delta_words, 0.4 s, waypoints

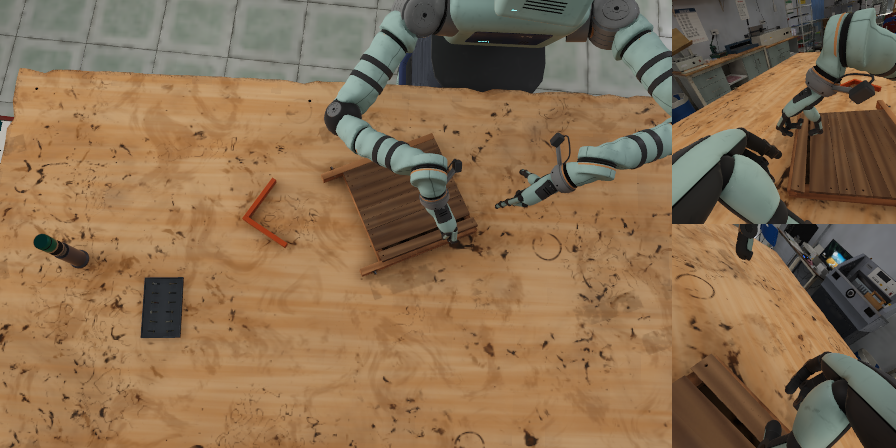R 264 1379 348, 5 100 3, 39 1 -92, 20, tips 14 16 90, 14 63 91, 5 37 62. L 407 1290 414, -37 85 37, 60 -8 80, 60, tips 13 11 103, 13 -88 104, 5 -36 62. Base. Camera 1466, 1 97 25, 100 -1 0

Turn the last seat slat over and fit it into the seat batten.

R right 0 open 1t500500500i500500500m500500500 L left 14 down 57 near 19 tipnear 13 cw 15 tipright 15 open 1t500500500i500500500m500499500
